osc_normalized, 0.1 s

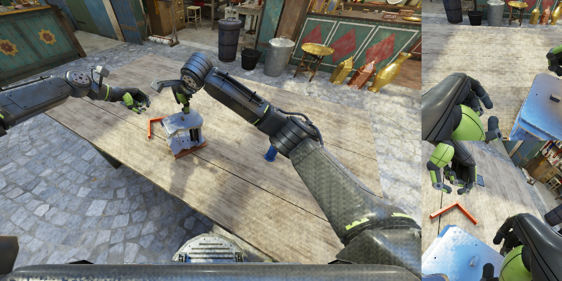R 566 114 219, 5 7 -100, 87 49 8, 19, tips 17 23 106, 17 71 107, 6 44 74, -10 40 66, -21 39 60. L 590 261 190, -17 -58 -79, -98 21 5, 4, tips 17 -33 107, 18 -61 108, 7 -43 74, -10 -40 66, -21 -39 60. Base. Head 0 50. Camera 101 3 581, 64 0 -77, 0 -100 0

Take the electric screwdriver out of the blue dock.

[-0.010, -0.078, 0.059, -0.055, -0.033, 0.008, 0.60, 0.000, 0.000, 0.000, 0.000, 0.000, 0.000, 0.000, 0.000, 0.000, 0.000, 0.000, 0.000, 0.000, 0.000, 0.000, 0.000, 0.000, 0.000, 0.000, 0.000, 0.000, 0.91, 0.000, 0.000, 0.000, 0.000, 0.000, 0.000, 0.000, 0.000, 0.000, 0.000, 0.000, 0.000, 0.000, 0.000, 0.000, 0.000, 0.000, 0.000, 0.000, 0.000]
